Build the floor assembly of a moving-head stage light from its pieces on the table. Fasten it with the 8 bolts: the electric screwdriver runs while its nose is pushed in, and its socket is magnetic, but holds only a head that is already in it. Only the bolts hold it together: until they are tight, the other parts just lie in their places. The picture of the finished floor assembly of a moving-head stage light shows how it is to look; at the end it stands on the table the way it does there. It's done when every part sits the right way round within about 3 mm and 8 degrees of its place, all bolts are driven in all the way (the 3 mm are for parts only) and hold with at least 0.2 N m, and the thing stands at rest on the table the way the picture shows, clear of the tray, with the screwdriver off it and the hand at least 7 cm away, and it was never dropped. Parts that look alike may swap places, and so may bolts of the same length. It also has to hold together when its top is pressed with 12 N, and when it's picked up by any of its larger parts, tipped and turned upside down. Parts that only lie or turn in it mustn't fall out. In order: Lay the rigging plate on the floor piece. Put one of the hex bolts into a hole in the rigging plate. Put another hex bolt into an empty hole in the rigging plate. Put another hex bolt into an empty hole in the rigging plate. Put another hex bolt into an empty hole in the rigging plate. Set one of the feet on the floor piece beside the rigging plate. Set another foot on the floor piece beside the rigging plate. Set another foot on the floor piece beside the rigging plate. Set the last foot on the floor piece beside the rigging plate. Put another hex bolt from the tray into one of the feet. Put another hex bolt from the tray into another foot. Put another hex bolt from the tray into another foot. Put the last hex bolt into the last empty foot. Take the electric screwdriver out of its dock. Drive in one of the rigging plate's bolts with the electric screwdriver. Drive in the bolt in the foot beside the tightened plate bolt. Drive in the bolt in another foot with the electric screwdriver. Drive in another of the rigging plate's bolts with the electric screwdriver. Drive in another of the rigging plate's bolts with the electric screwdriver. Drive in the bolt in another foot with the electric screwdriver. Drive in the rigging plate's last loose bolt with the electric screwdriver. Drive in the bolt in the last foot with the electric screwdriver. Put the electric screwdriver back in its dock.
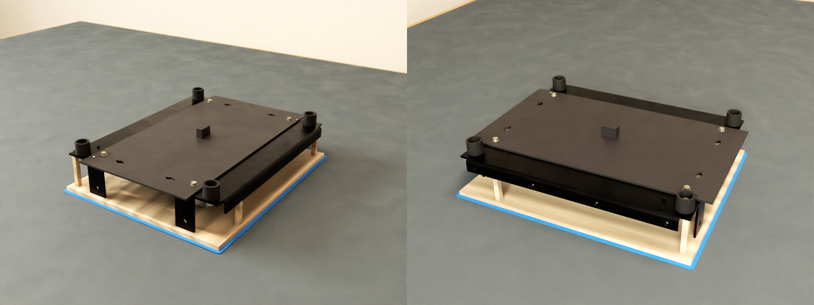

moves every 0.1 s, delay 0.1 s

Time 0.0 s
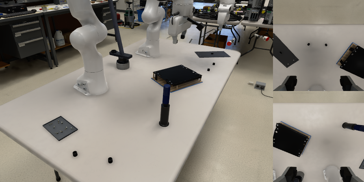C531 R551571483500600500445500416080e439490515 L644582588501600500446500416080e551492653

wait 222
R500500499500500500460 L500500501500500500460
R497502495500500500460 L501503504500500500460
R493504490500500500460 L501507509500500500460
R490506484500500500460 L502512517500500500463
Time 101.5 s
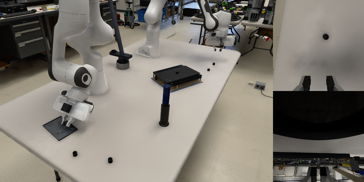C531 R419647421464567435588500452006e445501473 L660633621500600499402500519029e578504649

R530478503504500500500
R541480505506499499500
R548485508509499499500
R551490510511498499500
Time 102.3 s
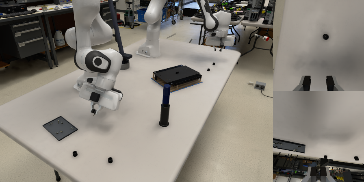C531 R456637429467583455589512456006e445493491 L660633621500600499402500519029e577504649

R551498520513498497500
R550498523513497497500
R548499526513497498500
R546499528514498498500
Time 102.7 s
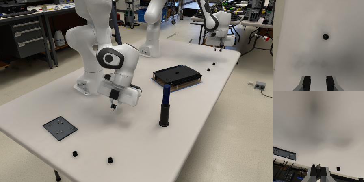C531 R477636438471591471591517462006e449493494 L660633621500600499402500519029e578504649

R545500531514498497500
R544499533513498497500
R542499535513498497500
R540499538514498497500
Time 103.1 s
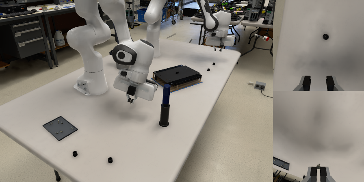C531 R496636451475596488593521468006e454493497 L660633621500600499402500519029e577504649

R537499541514498497500
R534499543514498497500
R532499544514498497500
R531499545514498497500
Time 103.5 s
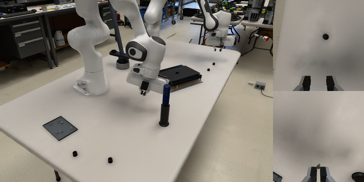C531 R511635469479597507594522476006e458494501 L660633621500600499402500519029e578504649

R530498546514498497500
R528498548514498496500
R525498549513498496500
R522499551514499496500
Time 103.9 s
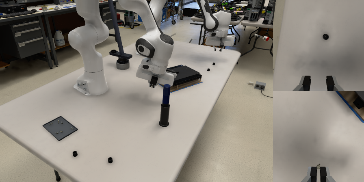C531 R523635489483595525596521483006e462494503 L660633621500600499402500519029e577504649

R520498552514499496500
R517498554514498496500
R515497554513498496500
R513498554513499496500
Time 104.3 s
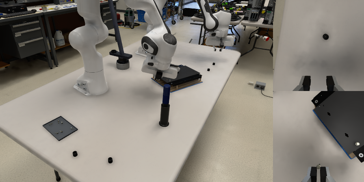C531 R531634512488590542598518490006e466495506 L660633621500600499402500519029e577504649

R510499554512499496500
R507500551510499497500
R505503544507499498500
R504506534504500499500
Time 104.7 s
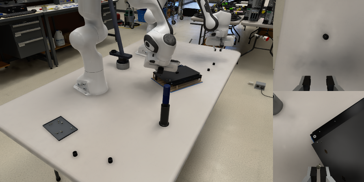C531 R534634533491584554599515494006e470497508 L660633621500600499402500519029e577504649

R502507523
R501508514
R501509508
R500510505501500500500
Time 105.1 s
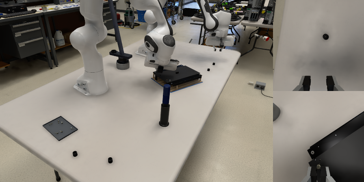C531 R535637541491583555599515494006e474499509 L660633621500600499402500519029e577504649

R500508501
R500506499
hold
R500501500
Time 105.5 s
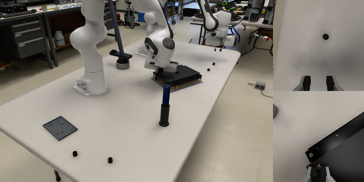C531 R535640541491583556599514494006e477500507 L660633621500600499402500519029e578504649

hold
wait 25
R499501500
R500502499
R500502499
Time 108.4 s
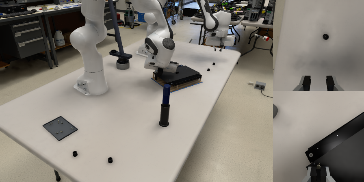C531 R535640541491583556599514494006e477500507 L660633621500600499402500519029e578504649

R500502500
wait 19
R500500500
R499499500
R499498501
R500499501
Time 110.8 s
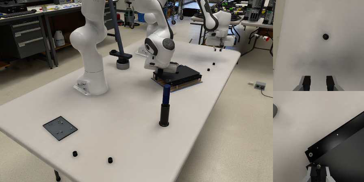C531 R535640541491583556599515494006e477500507 L660633621500600499402500519029e578504649

hold
R500501500
R500501500
hold
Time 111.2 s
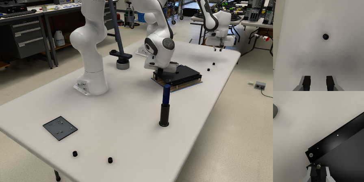C531 R535640541491583555599514494006e477500507 L660633621500600499402500519029e578504649

R500501499
hold
R500500500
hold
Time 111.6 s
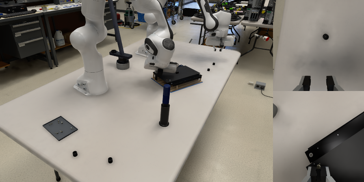C531 R535640541491583556599514494006e477500507 L660633621500600499402500519029e578504649

hold
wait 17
R500501500
hold
R500501501
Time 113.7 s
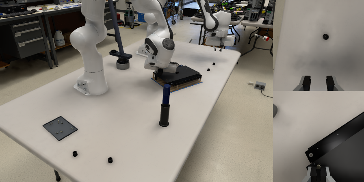C531 R535641541491583556599514494006e477501507 L660633621500600499402500519029e578504649

R501501501
hold
R500500500
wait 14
R500500500500500500514
R500500500500500500507
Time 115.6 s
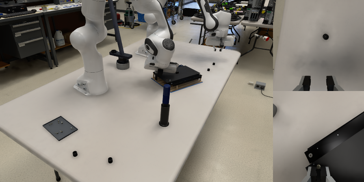C531 R535641541491583555599514494006e478501507 L660633621500600499402500519029e578504649

hold
hold
hold
hold
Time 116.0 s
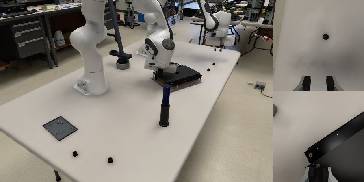C531 R535641541491583555599514494013e478501507 L660633621500600499402500519029e578504649

hold
hold
hold
hold
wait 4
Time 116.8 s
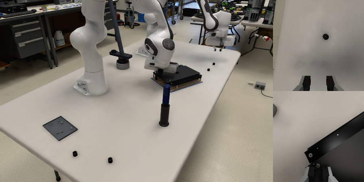C531 R535641541491583555599514494013e477501507 L660633621500600499402500519029e578504649

hold
hold
hold
hold
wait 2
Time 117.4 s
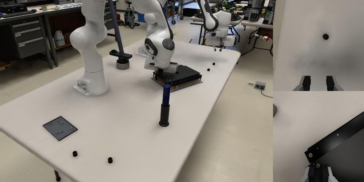C531 R535641541491583555599514494013e477501507 L660633621500600499402500519029e578504649

hold
hold
hold
hold
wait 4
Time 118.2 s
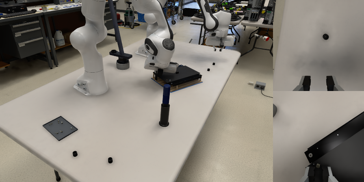C531 R535641541491583555599514494013e477501507 L660633621500600499402500519029e578504649

hold
hold
hold
hold
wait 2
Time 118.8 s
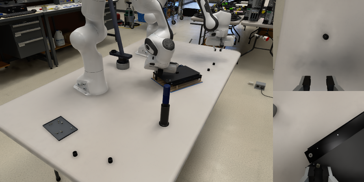C531 R535641541491583555599514494013e477501507 L660633621500600499402500519029e578504649

hold
hold
hold
hold
hold
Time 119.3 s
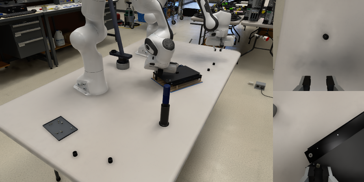C531 R535641541491583555599514494013e477501507 L660633621500600499402500519029e578504649

hold
hold
hold
hold
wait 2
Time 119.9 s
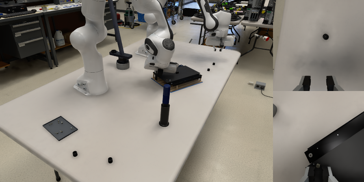C531 R535641541491583555599514494013e477501507 L660633621500600499402500519029e578504649

hold
hold
hold
hold
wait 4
